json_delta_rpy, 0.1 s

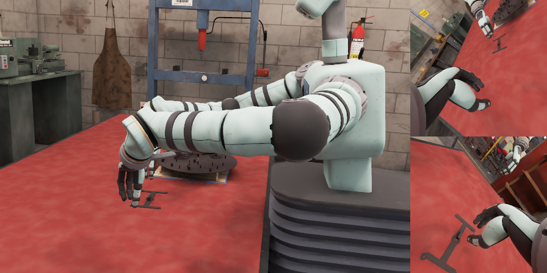R 548 15 87, 2 -1 -100, -1 100 -1, 25, tips 12 21 104, 20 59 105, 5 59 105. L 489 345 149, 1 0 -100, -68 73 0, 27, tips 13 -19 104, 20 -59 105, 5 -59 105. Base. Camera 209 1106 501, 16 -96 -25, -98 -17 5

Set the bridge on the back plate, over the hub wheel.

{"right": {"position": {"x": 0.3, "y": 2.4, "z": -10.2}, "rotation": {"roll": 0.1, "pitch": 0.4, "yaw": 1.0}, "grip": 0.33}, "left": {"position": {"x": -0.4, "y": 3.6, "z": 0.9}, "rotation": {"roll": -0.1, "pitch": -0.1, "yaw": 0.5}}}
